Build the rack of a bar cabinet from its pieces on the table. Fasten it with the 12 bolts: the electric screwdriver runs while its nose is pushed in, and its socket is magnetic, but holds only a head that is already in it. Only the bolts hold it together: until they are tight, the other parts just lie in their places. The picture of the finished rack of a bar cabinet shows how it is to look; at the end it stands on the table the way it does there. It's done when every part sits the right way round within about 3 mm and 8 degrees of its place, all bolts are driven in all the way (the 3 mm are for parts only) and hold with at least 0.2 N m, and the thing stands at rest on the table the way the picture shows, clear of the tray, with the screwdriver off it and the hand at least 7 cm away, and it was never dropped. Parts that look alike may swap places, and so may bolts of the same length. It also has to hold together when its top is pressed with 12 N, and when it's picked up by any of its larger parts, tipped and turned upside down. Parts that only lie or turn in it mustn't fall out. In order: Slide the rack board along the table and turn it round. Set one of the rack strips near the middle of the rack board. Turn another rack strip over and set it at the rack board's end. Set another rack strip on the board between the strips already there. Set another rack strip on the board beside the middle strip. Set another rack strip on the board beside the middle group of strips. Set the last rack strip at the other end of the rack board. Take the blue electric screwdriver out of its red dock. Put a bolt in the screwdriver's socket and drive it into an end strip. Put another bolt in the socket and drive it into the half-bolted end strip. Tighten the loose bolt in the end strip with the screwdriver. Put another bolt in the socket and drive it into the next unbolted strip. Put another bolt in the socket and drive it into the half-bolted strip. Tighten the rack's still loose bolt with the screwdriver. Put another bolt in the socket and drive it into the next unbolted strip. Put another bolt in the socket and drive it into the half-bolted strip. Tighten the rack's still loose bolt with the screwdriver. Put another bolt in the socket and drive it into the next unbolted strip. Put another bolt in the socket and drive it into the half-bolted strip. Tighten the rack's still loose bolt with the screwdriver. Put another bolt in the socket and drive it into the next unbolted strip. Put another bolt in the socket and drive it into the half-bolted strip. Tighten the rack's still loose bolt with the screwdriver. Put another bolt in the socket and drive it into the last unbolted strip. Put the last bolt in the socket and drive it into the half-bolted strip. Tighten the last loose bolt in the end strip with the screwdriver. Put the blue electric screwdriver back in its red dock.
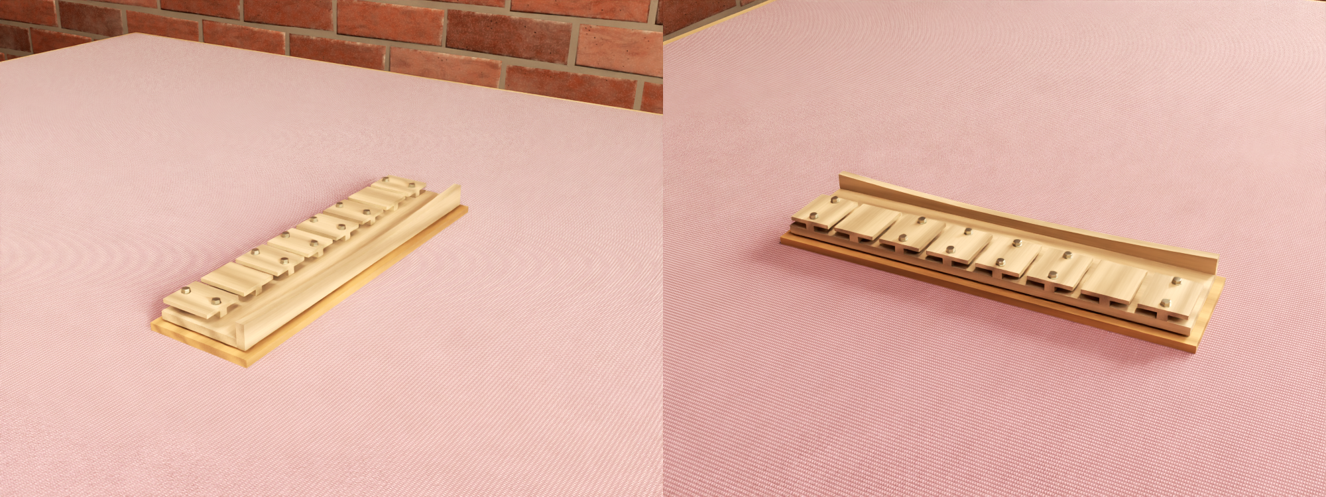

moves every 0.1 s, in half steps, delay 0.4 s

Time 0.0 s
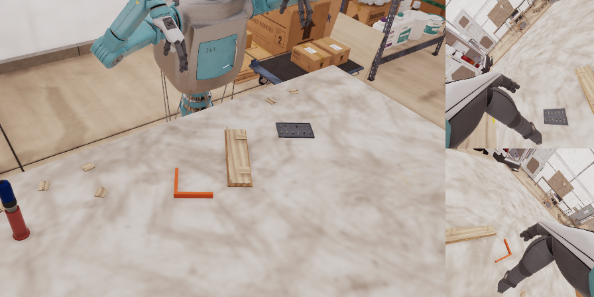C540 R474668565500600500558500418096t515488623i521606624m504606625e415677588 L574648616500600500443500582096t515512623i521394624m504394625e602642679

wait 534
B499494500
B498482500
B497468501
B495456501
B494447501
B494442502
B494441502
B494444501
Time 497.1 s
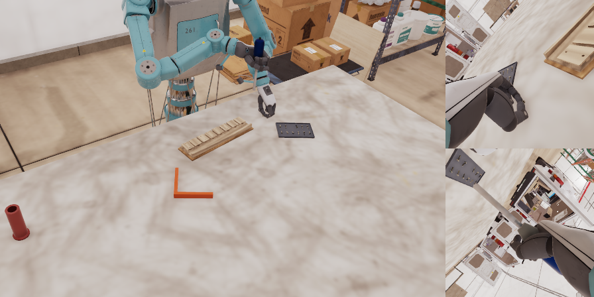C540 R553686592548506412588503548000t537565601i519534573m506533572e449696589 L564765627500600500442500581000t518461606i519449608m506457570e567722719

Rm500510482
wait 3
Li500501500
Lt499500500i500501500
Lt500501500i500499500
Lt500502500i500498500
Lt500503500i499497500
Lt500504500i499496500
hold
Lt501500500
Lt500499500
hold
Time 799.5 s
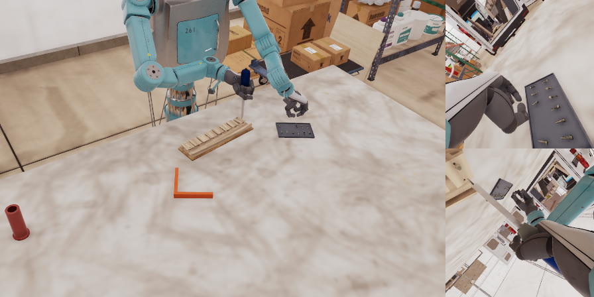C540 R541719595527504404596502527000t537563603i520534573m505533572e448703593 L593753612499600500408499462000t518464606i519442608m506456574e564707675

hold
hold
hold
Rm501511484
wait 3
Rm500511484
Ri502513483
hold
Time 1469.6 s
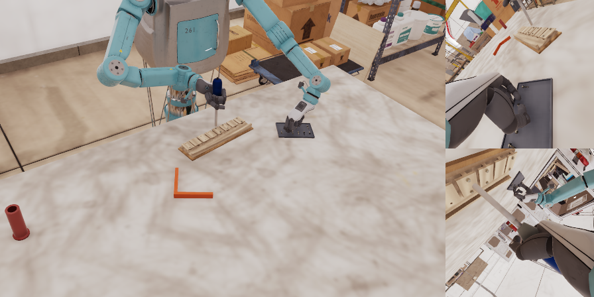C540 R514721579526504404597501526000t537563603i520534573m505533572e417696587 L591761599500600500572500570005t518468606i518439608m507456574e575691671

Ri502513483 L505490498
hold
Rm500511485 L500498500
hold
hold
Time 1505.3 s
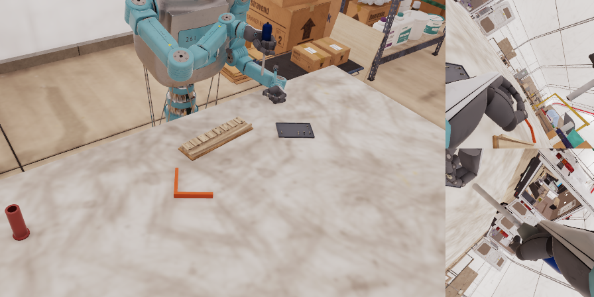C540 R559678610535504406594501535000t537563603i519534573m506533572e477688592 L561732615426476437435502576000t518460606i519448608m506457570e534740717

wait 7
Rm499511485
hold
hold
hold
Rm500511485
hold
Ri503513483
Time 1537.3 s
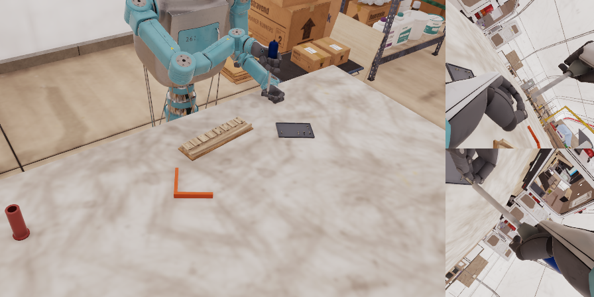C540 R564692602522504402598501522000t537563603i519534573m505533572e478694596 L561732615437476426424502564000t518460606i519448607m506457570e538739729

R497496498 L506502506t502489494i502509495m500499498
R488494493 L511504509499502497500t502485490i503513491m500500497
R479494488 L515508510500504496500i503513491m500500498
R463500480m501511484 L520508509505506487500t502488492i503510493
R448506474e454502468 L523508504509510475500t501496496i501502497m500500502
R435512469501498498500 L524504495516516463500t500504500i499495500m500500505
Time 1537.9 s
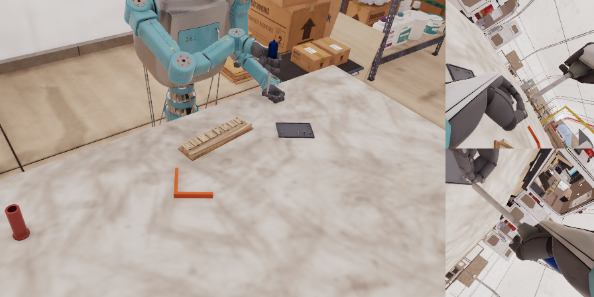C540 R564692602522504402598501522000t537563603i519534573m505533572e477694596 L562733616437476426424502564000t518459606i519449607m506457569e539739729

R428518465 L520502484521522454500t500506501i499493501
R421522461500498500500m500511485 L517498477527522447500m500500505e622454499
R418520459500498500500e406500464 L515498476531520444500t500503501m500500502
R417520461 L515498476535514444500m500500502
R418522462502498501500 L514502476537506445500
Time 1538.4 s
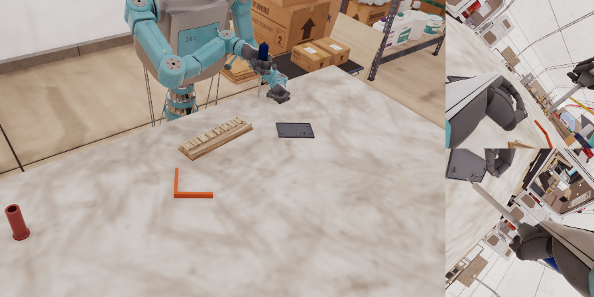C540 R553692596523504403597501523000t537563603i519534573m506533572e467695589 L567735617429493430430510571000t518459605i519448606m507457570e550737730

R422526464502498501500 L513508477539498451500
R427524466e405490491 L509512480539490455500
R434528470 L508516482539482458500
R443532471500498500500 L508520482542472461500
R449538472 L509522480543464467500
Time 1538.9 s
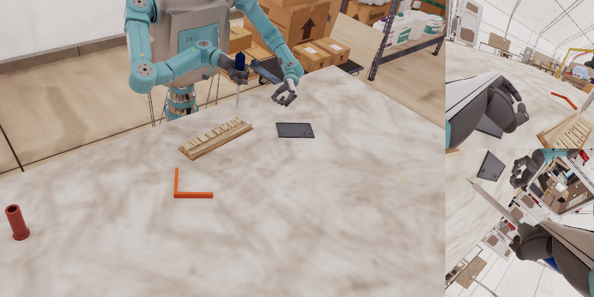C540 R532698586525504403597501525000t537563603i519534573m506533572e441696580 L571738612429548448449516585000t518464607i518442608m507457574e580721728

R454542477 L509520480544456474500
R461540480e453496511 L508520482544452479500
R469536485 L507522483542448482500
R477532487 L504522484538444485500
R486528492 L502520485535442487500e465488403
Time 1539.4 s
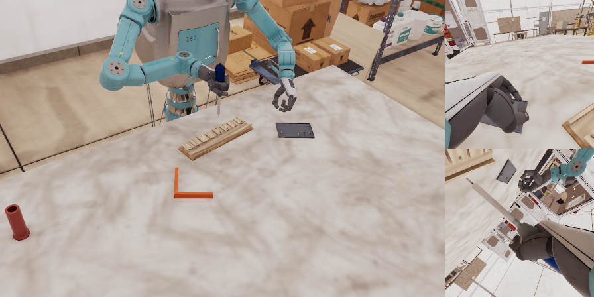C540 R515707578527503404596500527000t537563603i519534573m506533572e418694580 L574744607461585464438504578000t518464607i518442608m507457575e583719715

R491520495 L501518487530442487500
R496514500 L501516489526444487500
R497508501 L499512490520450488500
R500504500 L499510493515462490500
R500502500 L499508497511474492500
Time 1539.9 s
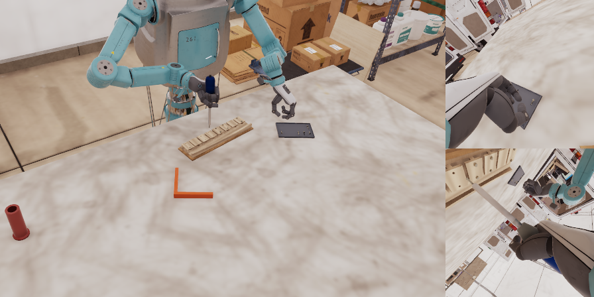C540 R507716574527503404596500527000t537563603i519534573m506533572e409694583 L577750603486598485408493539000t518464607i518442608m507457575e574720690

L501504498506486497500
hold
hold
hold
hold
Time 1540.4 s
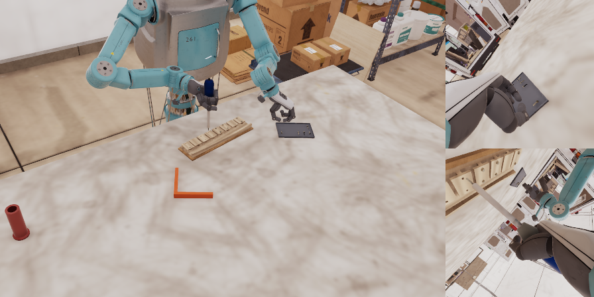C540 R507719574527503404596500527000t537563603i519534573m506533572e408695583 L578753602499600499400499499000t518464607i518442608m507457575e564717674

hold
hold
hold
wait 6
Rm499511486
hold
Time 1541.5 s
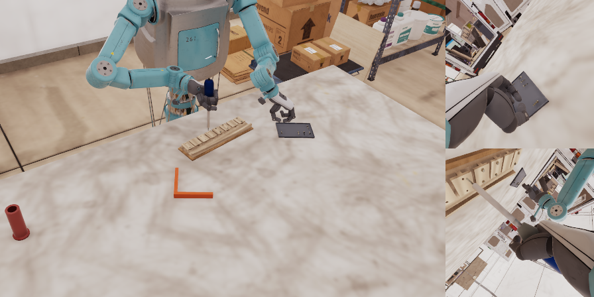C540 R507719574527503404596500527000t537563603i519534573m506533572e408695583 L578753602499600500400499497000t518464607i518442608m507457575e564716673

hold
hold
hold
Rm500511485
hold
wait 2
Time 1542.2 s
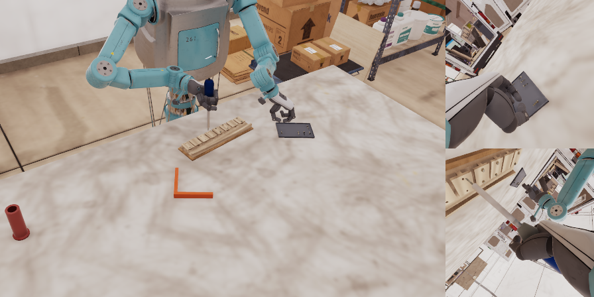C540 R507719574527503404596500527000t537563603i519534573m505533572e408695583 L578753602499600500400499497000t518464607i518442608m507457575e564716673

Rm501511485
hold
hold
hold
hold
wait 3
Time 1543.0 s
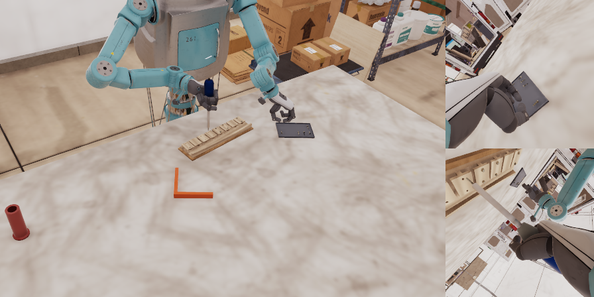C540 R507719574527503404596500527000t537563603i519534573m506533572e408695583 L578753602499600500400499497000t518464607i518442608m507457575e564716673

hold
hold
hold
Rm500511485
hold
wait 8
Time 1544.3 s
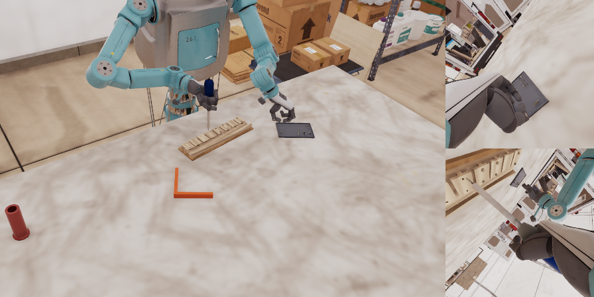C540 R507719574527503404596500527000t537563603i519534573m506533572e408695583 L578753602499600500400499497000t518464607i518442608m507457575e564716673

Rm499511485
hold
hold
hold
hold
Rm500511485
hold
hold
hold
Rm501511485
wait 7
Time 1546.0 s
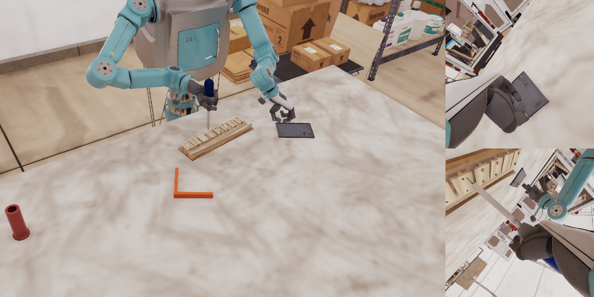C540 R507719574527503404596500527000t537563603i519534573m506533572e408695583 L578753602499600500400499497000t518464607i518442608m507457575e564716673

hold
hold
Rm500511485
hold
hold
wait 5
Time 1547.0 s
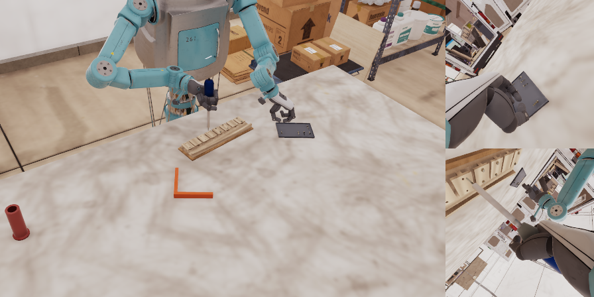C540 R507719574527503404596500527000t537563603i519534573m506533572e408695583 L578753602499600500400499497000t518464607i518442608m507457575e564716673

hold
hold
hold
Rm499511485
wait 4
Rm500511485
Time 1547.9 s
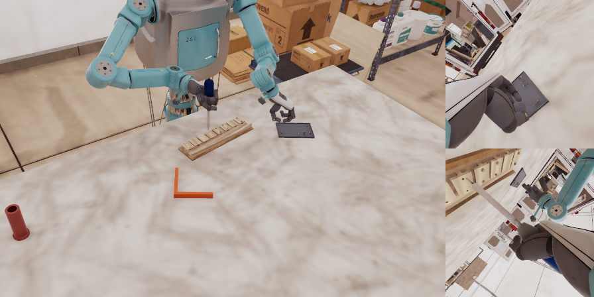C540 R507719574527503404596500527000t537563603i519534573m505533572e408695583 L578753602499600500400499497000t518464607i518442608m507457575e564716673

hold
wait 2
Rm501511485
Ri503513483
hold
hold
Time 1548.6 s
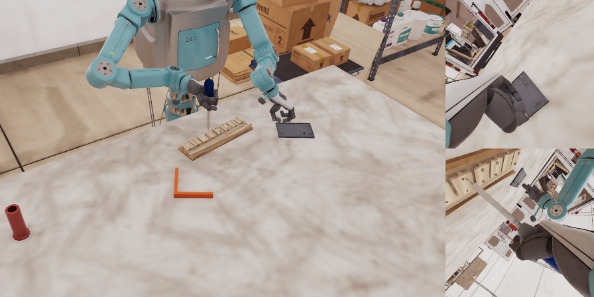C540 R507719574527503404596500527000t537563603i519534573m505533572e408695583 L578753602499600500400499497000t518464607i518442608m507457575e564716673

hold
hold
hold
hold
Rm500511485
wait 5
Rm499511485
hold
hold
hold
hold
R501500494
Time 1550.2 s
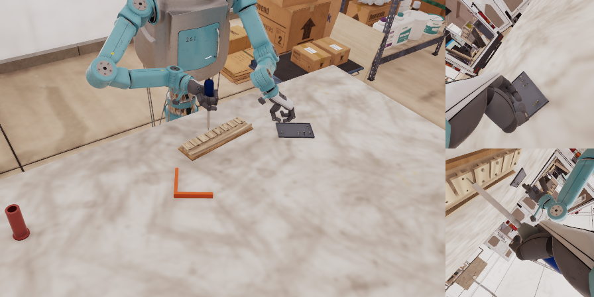C540 R507719574527503404596500527000t537563603i520534573m505533572e408695583 L578753602499600500400499497000t518464607i518442608m507457575e564716673

R501500489m500511485
R502500492
R501502498
Ri502513483
R500502500
R500502500
R502504501m501511485
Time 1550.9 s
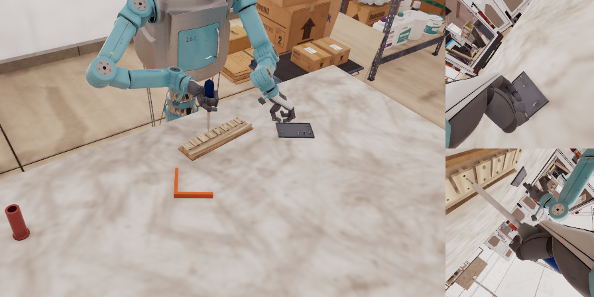C540 R507719572527503404596500527000t537563603i520534573m505533572e408695583 L578753602499600500400499497000t518464607i518442608m507457575e564716673

R502504501
R500502500
R498502499
hold
hold
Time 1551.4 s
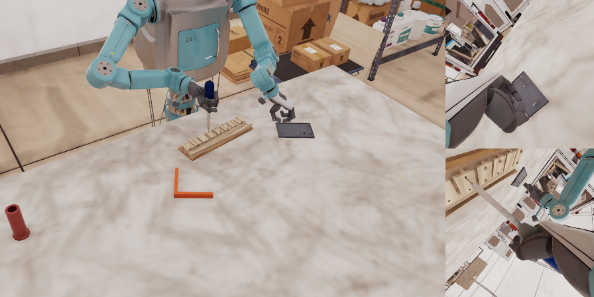C540 R507720572527503404596500527000t537563603i519534573m505533572e408695583 L578753602499600500400499497000t518464607i518442608m507457575e564716673

R500504500
hold
Rm500511485
hold
hold
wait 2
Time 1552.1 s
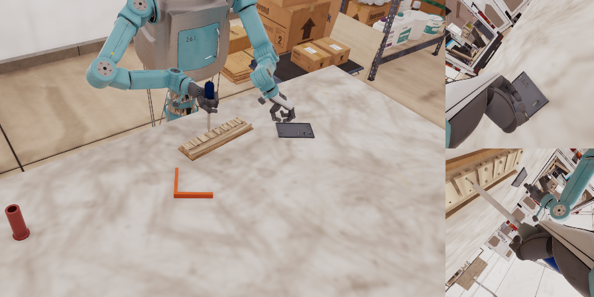C540 R507720572527504404596500527000t537563603i519534573m506533572e408695584 L578753602499600500400499497000t518464607i518442608m507457575e564716673

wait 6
R500500500
R500498500
R500496500
R498492503
R497490510
R496492511
hold
Rm500511485
hold
hold
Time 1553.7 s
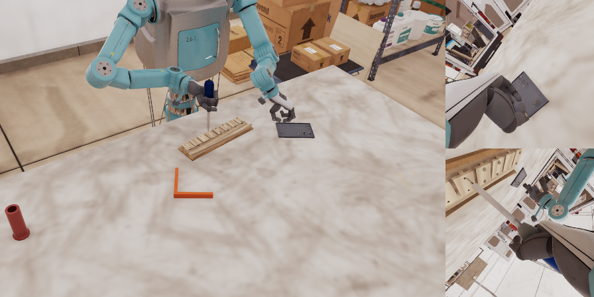C540 R507719573527504404596501527000t537563603i519534573m506533572e408695584 L578753602499600500400499497000t518464607i518442608m507457575e564716673

hold
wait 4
Ri503512483
hold
hold
hold
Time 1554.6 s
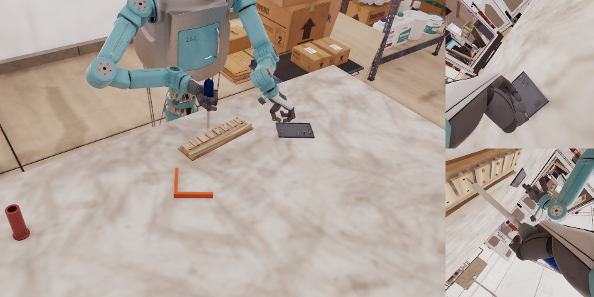C540 R506719574527503404596501527000t537563603i519534573m505533572e408696584 L578753602499600500400499497000t518464607i518442608m507457575e564716673

hold
hold
hold
hold
hold
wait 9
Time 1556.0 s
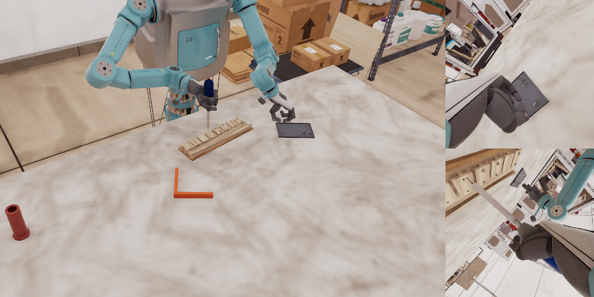C540 R506719574527503404596500527000t537563603i520534573m506533572e408696584 L578753602499600500400499497000t518464607i518442608m507457575e564716673

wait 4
Ri502513483
Rm499511485
hold
hold
hold
Rm500511485
hold
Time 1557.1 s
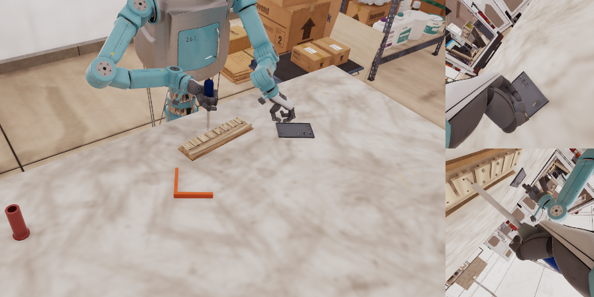C540 R506719574527503404596500527000t537563603i519534573m505533572e408696584 L578753602499600500400499497000t518464607i518442608m507457575e564716673

hold
hold
hold
Rm501511485
hold
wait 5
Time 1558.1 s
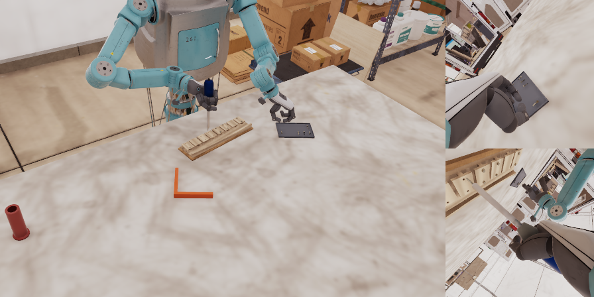C540 R506719574527503404596500527000t537563603i519534573m506533572e408696584 L578753602499600500400499497000t518464607i518442608m507457575e564716673

hold
hold
hold
hold
Rm500511485
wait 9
